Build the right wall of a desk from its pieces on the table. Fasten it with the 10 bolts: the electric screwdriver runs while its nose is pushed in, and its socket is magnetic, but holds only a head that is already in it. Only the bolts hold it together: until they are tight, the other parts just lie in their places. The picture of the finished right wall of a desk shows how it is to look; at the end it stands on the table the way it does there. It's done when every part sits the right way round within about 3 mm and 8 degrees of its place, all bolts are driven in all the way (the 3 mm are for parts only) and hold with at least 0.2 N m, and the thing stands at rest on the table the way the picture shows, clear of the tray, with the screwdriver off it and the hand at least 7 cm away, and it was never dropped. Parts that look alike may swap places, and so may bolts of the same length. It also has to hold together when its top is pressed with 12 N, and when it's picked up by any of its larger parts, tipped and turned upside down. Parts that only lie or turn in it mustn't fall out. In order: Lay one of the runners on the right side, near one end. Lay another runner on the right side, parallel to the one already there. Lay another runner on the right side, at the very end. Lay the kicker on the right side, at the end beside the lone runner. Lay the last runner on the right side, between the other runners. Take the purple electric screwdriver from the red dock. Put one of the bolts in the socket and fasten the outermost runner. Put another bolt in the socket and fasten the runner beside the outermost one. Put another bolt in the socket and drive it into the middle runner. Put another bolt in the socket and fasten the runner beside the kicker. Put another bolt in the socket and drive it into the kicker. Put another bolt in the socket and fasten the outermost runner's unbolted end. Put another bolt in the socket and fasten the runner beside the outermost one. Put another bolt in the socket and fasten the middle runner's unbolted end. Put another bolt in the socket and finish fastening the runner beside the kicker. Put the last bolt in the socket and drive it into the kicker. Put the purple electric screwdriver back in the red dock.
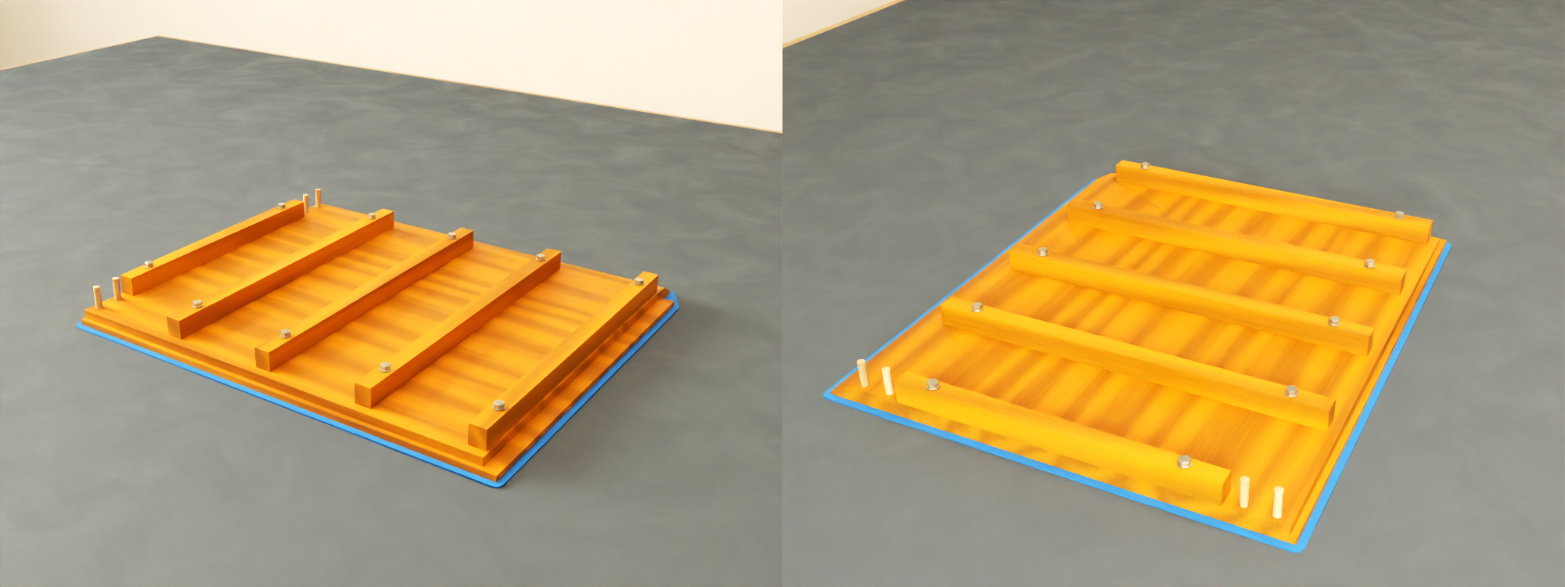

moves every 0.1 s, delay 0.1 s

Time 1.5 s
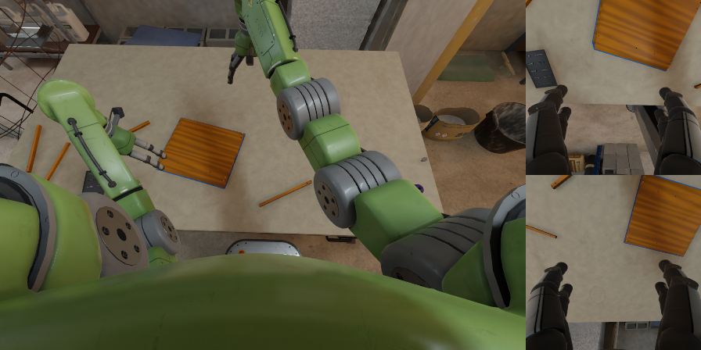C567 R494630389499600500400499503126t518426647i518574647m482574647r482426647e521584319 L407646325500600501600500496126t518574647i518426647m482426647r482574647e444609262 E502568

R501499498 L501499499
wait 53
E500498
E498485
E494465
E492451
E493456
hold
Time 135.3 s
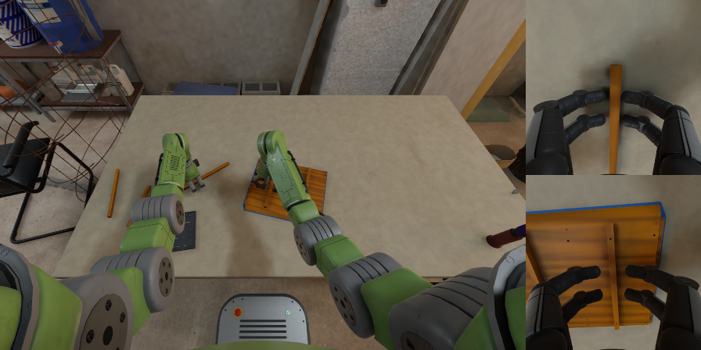C556 R507687364500600500404500528030t518477630i518523631m482523631r482477631e532629292 L425702377498600499441500581019t518518630i518482630m482482630r482519630e439618303 E500556

L501500499t500493497i500510495m500510495r500489495
Lt500494498i500509496m500509496
Lt500501502i500496503m500496503r500503503
L501500498t500503502i500497503m500498503r500502503
Lt500500501i500502500m500502500r500498500
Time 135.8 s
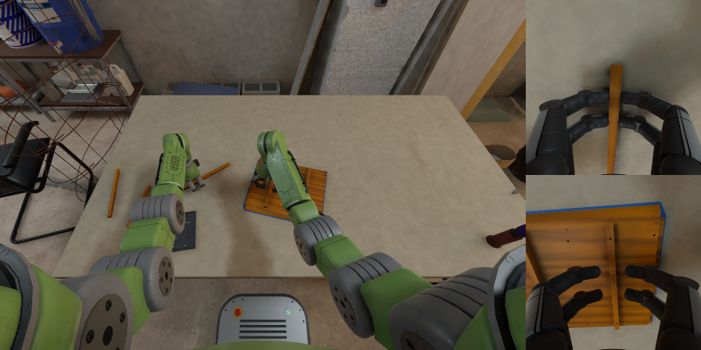C556 R508687364500600500404500528030t518477630i518523631m482523631r482477631e532629292 L425702377498600499441500581012t518515629i518487629m482487629r482514629e439618303 E500556

Lt500495498i500509497m500509497r500491497
Lt500493497i500510495m500510495r500490495
Li500508496m500508496r500491496
hold
Lt500496498
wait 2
Le500504502
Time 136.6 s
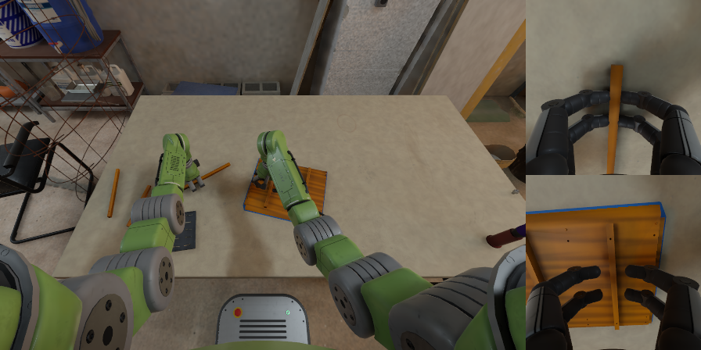C556 R507687364500600500404500528030t518477630i518523631m482523631r482477631e532629292 L425702377498600499441500581008t518514629i518489629m482488629r482513629e439618303 E500556

hold
hold
Lm500508496
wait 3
R501499499 L500499499
R502497499500496500500 L500491499
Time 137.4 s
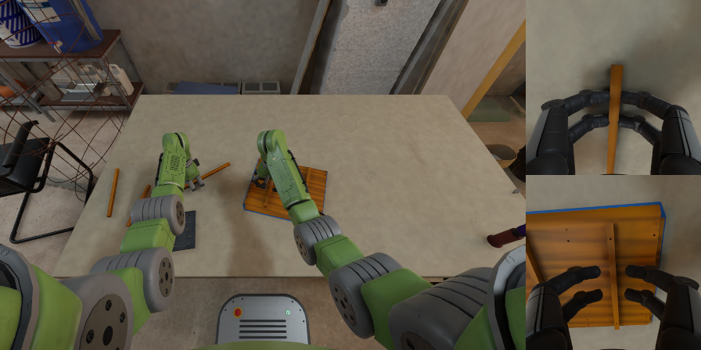C556 R507687364500600500404500528030t518477630i518523631m482523631r482477631e532628292 L425701377498600499441500581008t518514629i518489629m482488629r482513629e439619302 E500556

R504495498499489500500 L500479499
R505492497498483500500 L505467499500503500500
R505490497498480501500 L512460497500507500500
R505490497498478501500 L525466493500515500500
R505490496498478500500 L538477489501522500500
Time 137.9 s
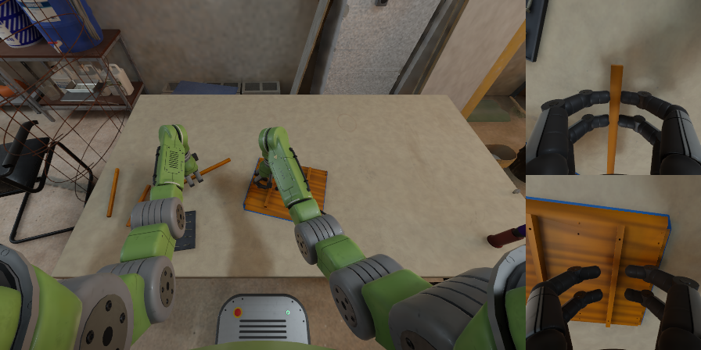C556 R509684364499600498400499507030t518477630i518523631m482523631r482477631e533628292 L427690376498600499445500583008t518514629i518489629m482488629r482513629e441618299 E500556

R505490496498478500500 L545487486505525502500e520515475
R505490496498477501500 L547489485511524503500
R505490497498477502500 L543491484516521503500
R505490497497477502500 L538492485520516503500
R505490497497478501500 L533494486522511503500
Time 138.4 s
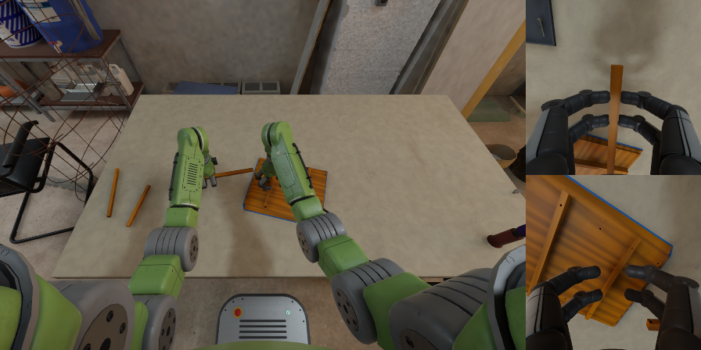C556 R511679363499600494406497467030t518477630i518523631m482523631r482477631e533626292 L448682370496599515482485597008t518514629i518489629m482489629r482513629e450626283 E500556

R504490497498478501500 L530495488522508503500
R504491496498477502500 L527496489523505502500
R505491496498477502500i500501500m500501500 L524497490523503501500
R505490496498477502500 L522497490523502500500
R504490496498478502500 L521496491523502500500
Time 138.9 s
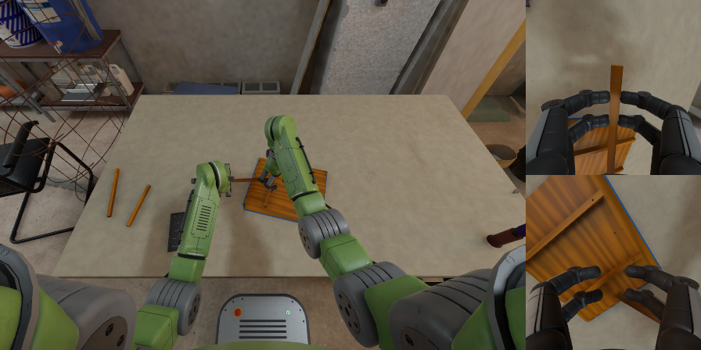C556 R513674362499599490427492432030t518477630i518523631m482523631r482477631e534623294 L463679366495585552496448585008t518514629i518489629m482489629r482513629e451636257 E500556

R504489497498478503500 L521496492524502500500
R505490497498477503500 L522497493524501500500
R505490496497477503500 L523497492524501500500
R505490496497478503500 L523496492524502500500
R505490496498478503500 L522497492523502501500
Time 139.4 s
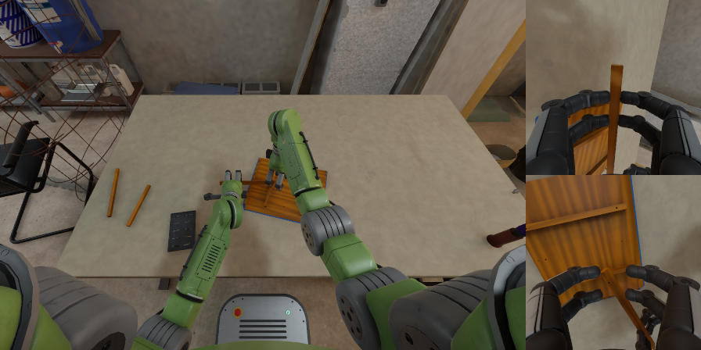C556 R515669361499599485461486409031t518477630i518524631m482524631r482477631e535619295 L473676363496557582498418557008t518514629i518489629m482489629r482513629e447640239 E500556

R505491496498479503500 L521499492523502501500
R504492496498481503500 L520500493522502501500
R503493497499484502500 L518499494519502500500
R502496498499490501500 L514498497512501500500
R501498498499496501500
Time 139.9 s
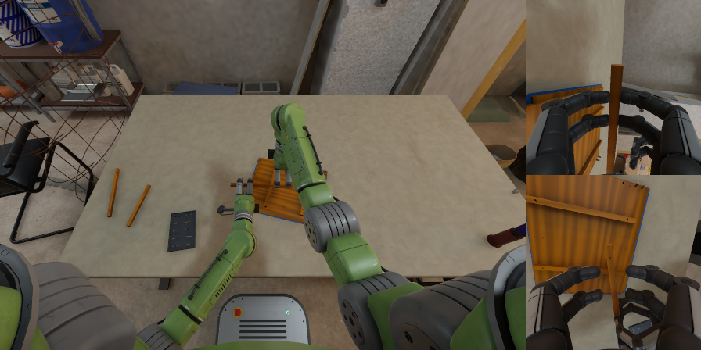C556 R517665360499598482496482402031t518477630i518524631m482524631r482477631e536614295 L484674360498523597501403523008t518514629i518489629m482489629r482513629e442643236 E500556

R501498499 L501499499502500500500
R500499499500500500500
R500499499
hold
hold
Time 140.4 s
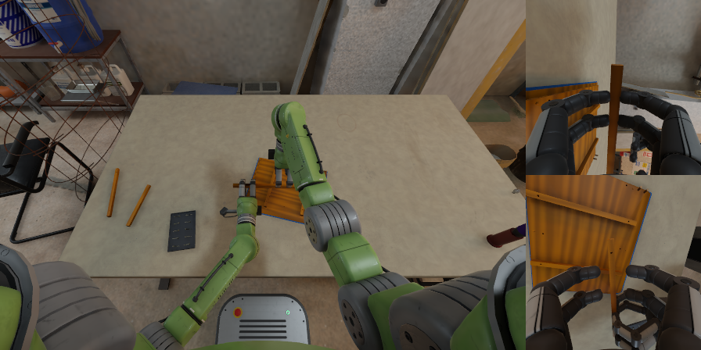C556 R517665359499598481500481402031t518477630i518524631m482524631r482477631e536613295 L485673360498518598501402518008t518514629i518489629m482489629r482513629e442644237 E500556

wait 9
Lt500496499
hold
hold
Lt500496498
hold
hold
hold
hold
hold
R499501499
R495507499500500501500
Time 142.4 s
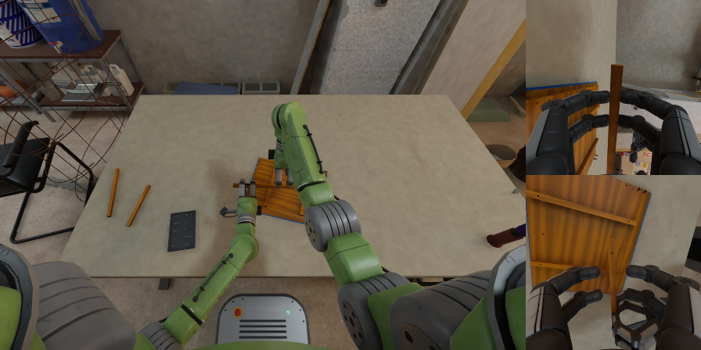C556 R517665359499598481500481402031t518477630i518524631m482524631r482477631e536613295 L485673360498518598501402518008t518514630i518489629m482489629r482513629e442644237 E500556

R490513498500500502500
R489518497501499502500
R491520497501499502500
R495518496
R498514497
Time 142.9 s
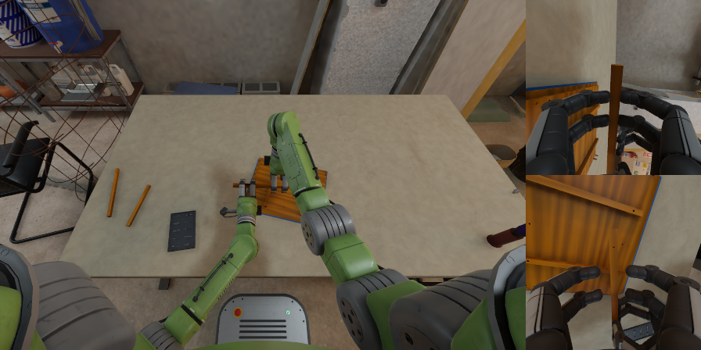C556 R513673359497598481501481402031t518477630i518524631m482524631r482477631e535618294 L485673360498518598501402518008t518514630i518489629m482489629r482513629e443644237 E500556

R500507497
hold
R500499499
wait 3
Rt500502500i500498500m500498500r500502500
Rt500505500i500495500m500495500r500505500
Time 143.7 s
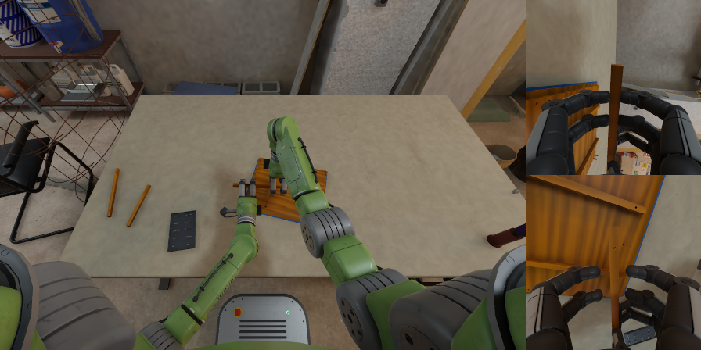C556 R512676358497598482502482402031t518477630i518524631m482524631r482477631e535620294 L485673360498518598501402518008t518514630i518489629m482489629r482513629e443644237 E500556

hold
Rt500504500i500495500m500495500r500505500
hold
Rt500499500i500499500m500499500r500501500
Rt500500499i500496498m500496498r500504498
Rt500503498i500492497m500492497r500507497
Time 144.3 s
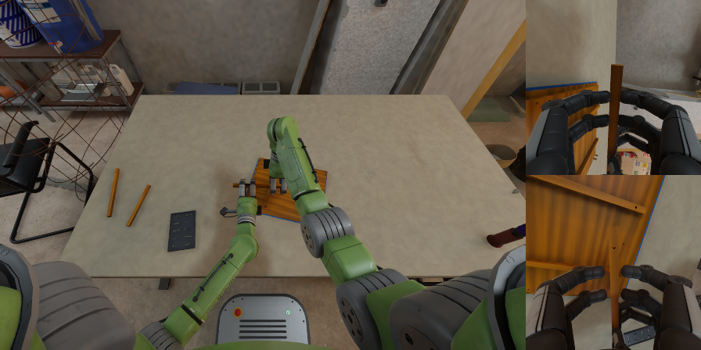C556 R512676358497598482501482402020t518482630i518518631m482518631r482483630e535620294 L485673360498518598501402518008t518514630i518489629m482489629r482513629e442644237 E500556

Rt500504498i500492497m500492497r500508497
Rt500505498i500492497m500492497r500508497
Rt500504499i500494497m500494497r500507497
Rm500494497 Lr500491495
hold
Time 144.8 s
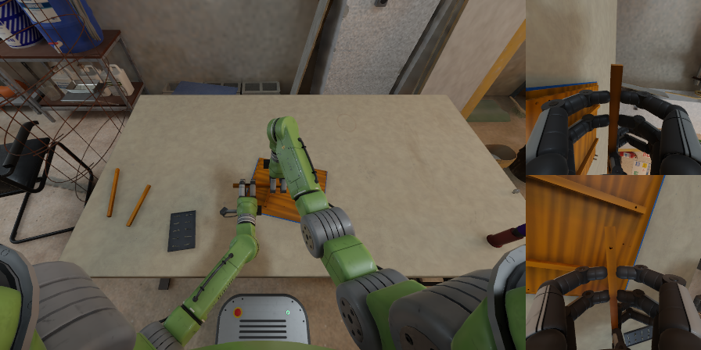C556 R512676358497598482501482402008t518487628i518510628m482511628r482488628e535620294 L485673360498518598501402518008t518514629i518489629m482489629r482513629e443644237 E500556

hold
hold
hold
Li500507497
L501499499500501500500
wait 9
L500500499
hold
hold
hold
hold
hold
Rt500501499
hold
hold
hold
L500499499500500500500t500498499i500504498m500504498r500495497
Lt500500501i500501500m500501500r500499500
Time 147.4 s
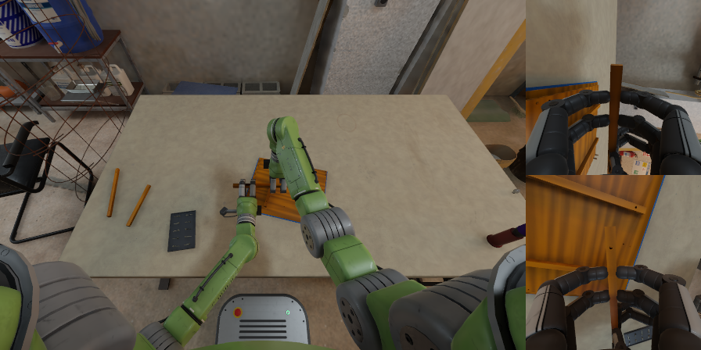C556 R512676358497598482501482402008t518487628i518510628m482511628r482488628e535620294 L485673360499518598501402518008t518514629i518489629m482489629r482513629e442644237 E500556

Lt500501500i500499500m500499500r500501500
Lt500502500i500498500m500498500r500502500
Lt500502499i500498499m500498499r500502499
Lt500503500i500497500m500497500r500503500
Lt500508501i500490501m500491501r500508501
Ri500496498 Li500490501m500491501r500508501
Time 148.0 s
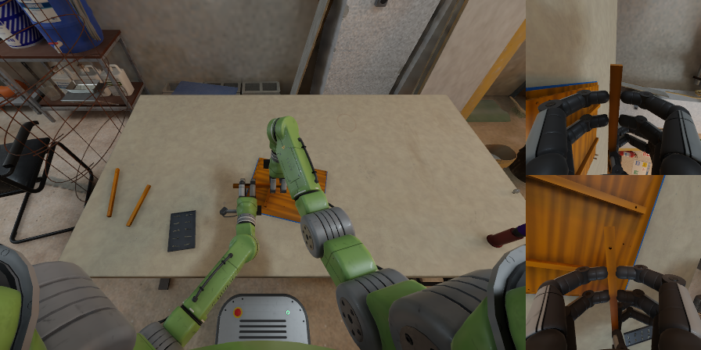C556 R512676358497598482501482402008t518487628i518510628m482511628r482488628e535620294 L485673360499518598501402518014t518517629i518487629m482486629r482516629e442644236 E500556

Li500492501
Lm500496500
hold
hold
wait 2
L501499497
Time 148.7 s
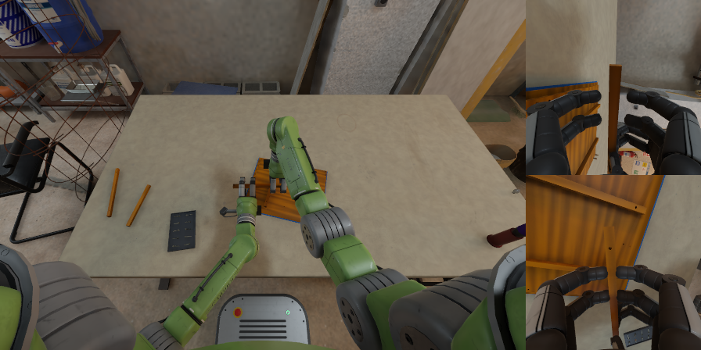C556 R512676358497598482501482402007t518487628i518510628m482511628r482488628e535620294 L485673360499518598501402518031t518524631i518477630m482476630r482524631e442644236 E500556

L500498492
L500497486
L500496479
R500500499500506499500 L497495475
R500502498501515498500 L489495473499500500500
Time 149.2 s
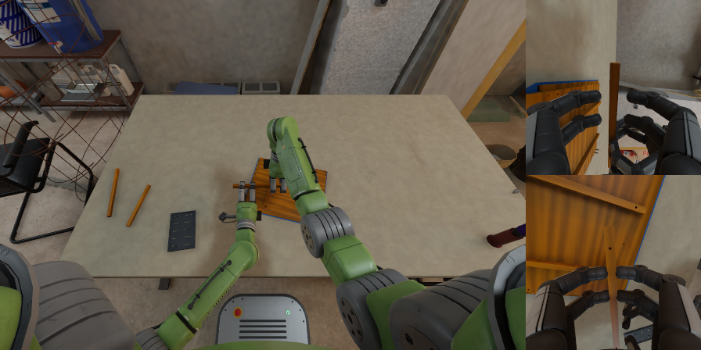C556 R512676358497598482501482402007t518487628i518510628m482511628r482488628e535620294 L485672353499519598501402519031t518524631i518477630m482476630r482524631e439643234 E500556

R500503498502523496500 L481495476493499500500
R500505498502529495500 L475495482485499500500
R500505499503533495500 L474495488479500500500
R500506499503535495500 L477496493476500500500
R501506499503535495500 L479496495476500500500
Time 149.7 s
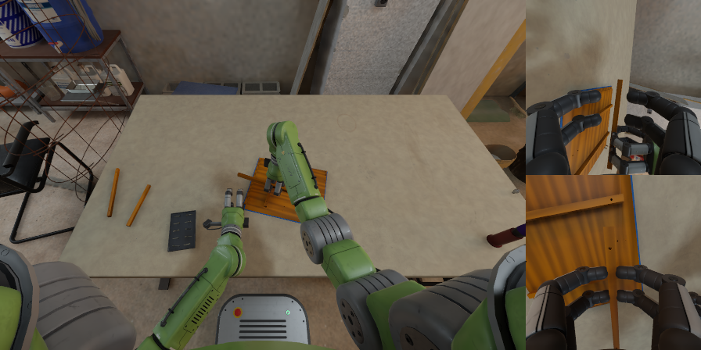C556 R513678358497599487454487412007t518487628i518510628m482511628r482488628e535624292 L474671344498541591501409541031t518524631i518477630m482476630r482524631e433637222 E500556

R502505499502534496500 L479497496475500500500
R502505499503534497500 L479496496475501500500
R501505499503535497500 L480496496475501500500
R501506499503535497500 L481497496475500501500
R502506500503535498500i500496499 L481497496475500501500
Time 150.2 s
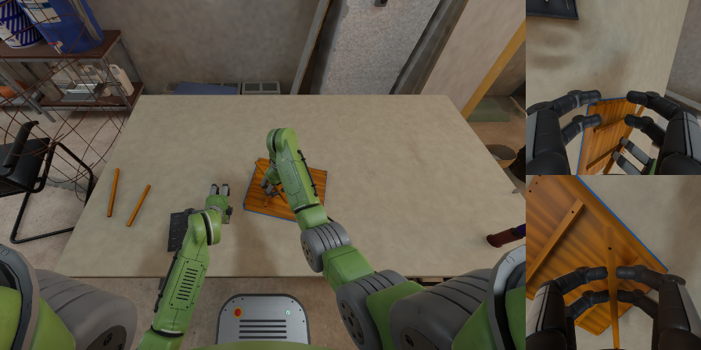C556 R513681357498600493410495457007t518487628i518510628m482511628r482488628e536628288 L463670341498576565501435576031t518524631i518477630m482476630r482524630e443634224 E500556

R503507501503535498500 L480498496475500501500
R503508502503535498500 L478498497475500500500
R505510503503531499500 L477498498475500501500
R509514504502525499500 L476498498474500501500
R511515505502517499500 L478498498475499501500
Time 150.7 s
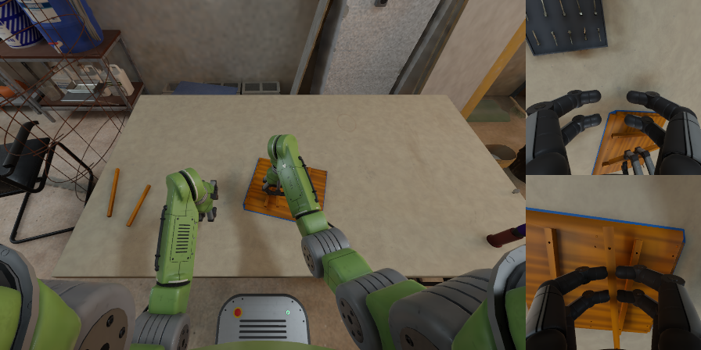C556 R516686358499600499401499514007t518487628i518510628m482511628r482488628e536632286 L452670339499596527502473596031t518524631i518477630m482476630r482524631e449631244 E500556

R511515506 L481497498478499501500
R508510505 L486497498484500501500
R504504501 L493498498492500501500
R501501498
hold
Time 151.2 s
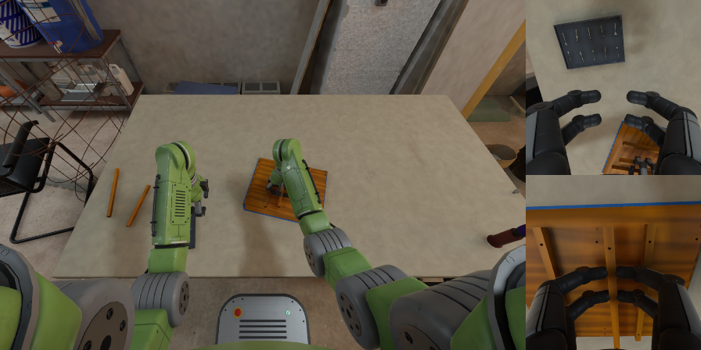C556 R519692360500600500403500525007t518487628i518510628m482511628r482488628e538633286 L445670337498600500501500600031t518524631i518477630m482476630r482524631e449623261 E500556

hold
hold
hold
hold
hold
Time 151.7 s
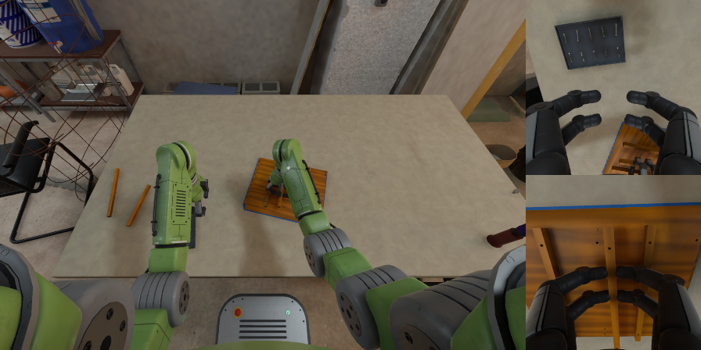C556 R519692360500600500403500525007t518487628i518510628m482511628r482488628e538633286 L445670337498600500501500600031t518524631i518477630m482476630r482524630e449623261 E500556

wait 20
Ri500496498
hold
hold
R501499499
R503500498500501500500
R505501498
R505502498500501500500
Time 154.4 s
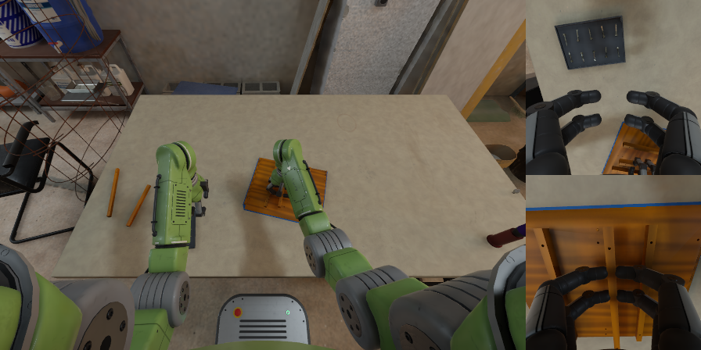C556 R520692360500600500403500525007t518487628i518510628m482511628r482488628e538633286 L445670337498600500501500600031t518524631i518477630m482476630r482524631e449623261 E500556

R505503498500501500500
R505503497
R505503497500501500500
R505503497
R506503497500501500500
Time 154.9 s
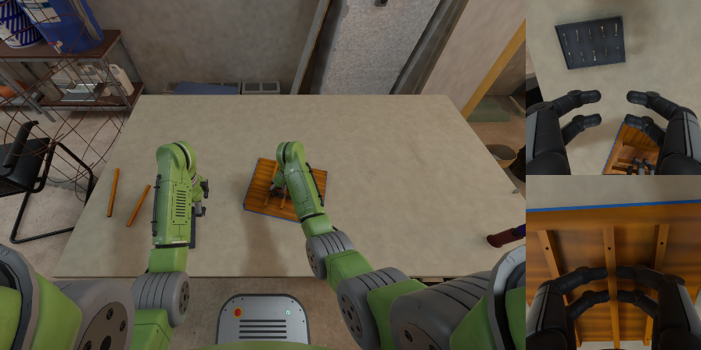C556 R522694359500600500404500527007t518487628i518510628m482511628r482488628e539634285 L445670337498600500501500600031t518524631i518477630m482476630r482524631e449623261 E500556

R505503497
R504504498
R503505498
R501504499
R500504499
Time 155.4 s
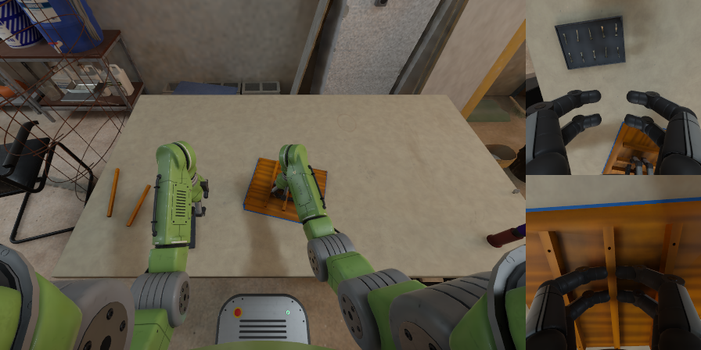C556 R524697358500600500404500528007t518487628i518510628m482511628r482488628e540635284 L444670337498600500501500600031t518524631i518477630m482476630r482524630e449623261 E500556

R499504499
R500504498
R500504498500501500500
R500499499500500500500t500505499i500493497m500492497r500510496
Rr500509497
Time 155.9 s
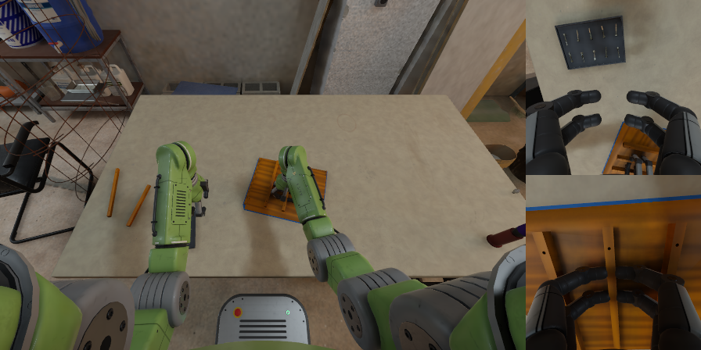C556 R524698359500600500404500528006t518487628i518509628m482510628r482489628e540635284 L445670338498600500501500600031t518524631i518477630m482476630r482524631e449623261 E500556

Rr500510496
Rt500505498i500492496m500491496
hold
Rr500510495
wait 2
Rt500506498i500492496m500491496r500511495
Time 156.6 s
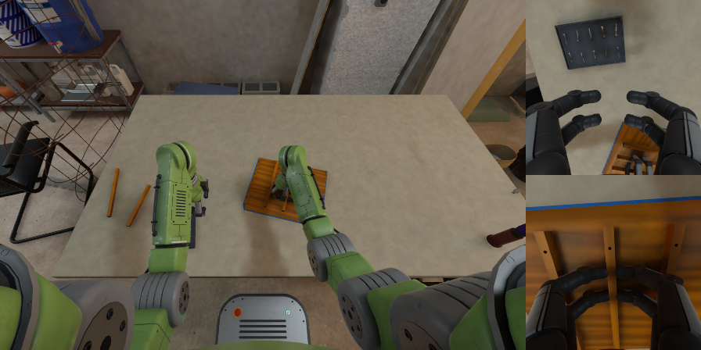C556 R524697359500600500404500528005t518488629i518509629m482509629r482489629e540635284 L444670338498600500501500600031t518524631i518477630m482476630r482524631e449623261 E500556

hold
hold
Rt500506497i500492496m500491496r500511495
hold
hold
Rm500490495
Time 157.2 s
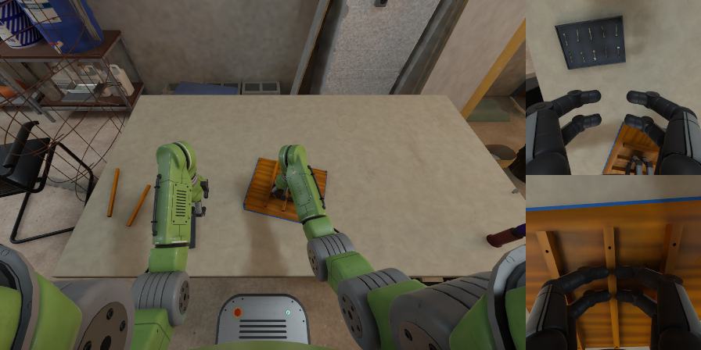C556 R524697359500600500404500528004t518488630i518508629m482509629r482489630e540635284 L444670338498600500501500600031t518524631i518477630m482476630r482524631e449623262 E500556

hold
Ri500491496
Rr500512494
hold
hold
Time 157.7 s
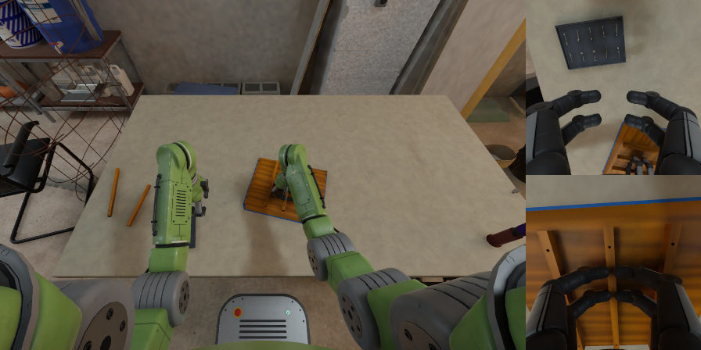C556 R524696359500600500404500527004t518488629i518508629m482509629r482489630e540635285 L445670338498600500501500600031t518524631i518477630m482476630r482524631e449623262 E500556

R501507498m500491496
hold
Ri500497500m500496500r500509497
hold
hold
Rt500502500i500501502m500500502r500506499
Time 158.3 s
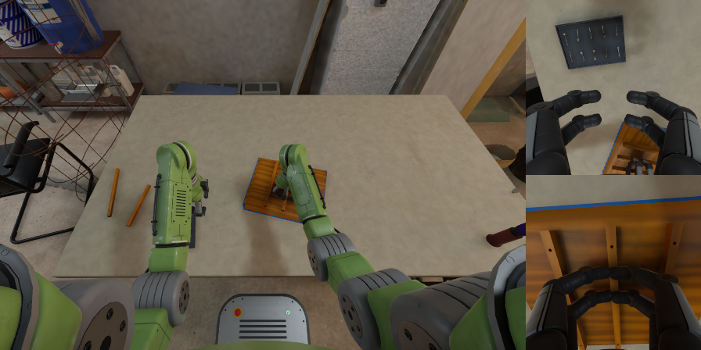C556 R524696360500600501404499528000t518490629i518503626m482504626r482491629e540635285 L444670338498600500501500600031t518524631i518477630m482476630r482524631e449623262 E500556

Rt500501500i500502502m500501502r500505499
hold
hold
R498507498499500500500
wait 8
Rr500504499
R498507498499500500500i500501501m500500501r500502500
Rt500499500i500501500m500501500r500500501
Rr500499500
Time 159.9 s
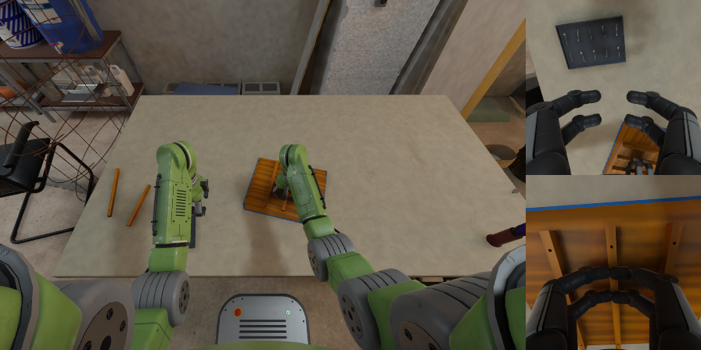C556 R524696359499600501404499528000t518490629i518503626m482504626r482491629e540635285 L444670338498600500501500600031t518524631i518477630m482476630r482524630e449623262 E500556

Rt500498500i500503500m500503500r500498500
Rt500497500i500505502m500505502r500498499
Rt500495501i500510504m500510504r500495500
Rt500490503i500518507m500517507r500491501
Rt500494501i500521508m500520508
